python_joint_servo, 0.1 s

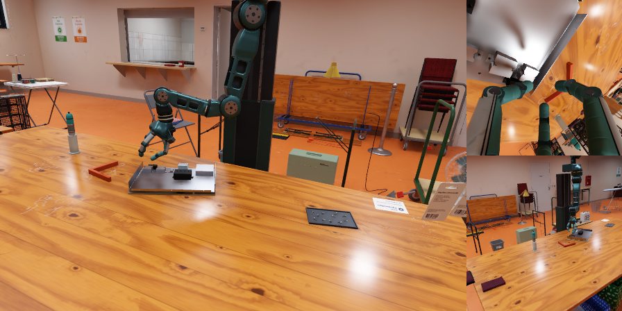R joints 66 5 101 3 -112 5, 246 -360 94, 22 -51 -83, 26 -79 56, 44, tips 0 -30 152, 26 15 153, -26 15 152. Torso joints 749. Base. Camera 1263 180 494, -93 -17 -34, -19 98 5
arm.servo_j([1.149, 0.086, 1.763, 0.051, -1.950, 0.089])
arm.gripper.move(0.044)
arm.move_thumb(0.000, -0.030, 0.152)
arm.move_index(0.026, 0.015, 0.153)
arm.move_middle(-0.026, 0.015, 0.152)
torso.move(0.749)
base.move(0.000, 0.000, 0.000)

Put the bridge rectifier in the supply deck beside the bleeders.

arm.servo_j([1.181, 0.099, 1.746, 0.199, -1.945, 0.380])
arm.gripper.move(0.043)
arm.move_thumb(0.000, -0.030, 0.153)
arm.move_middle(-0.026, 0.015, 0.153)
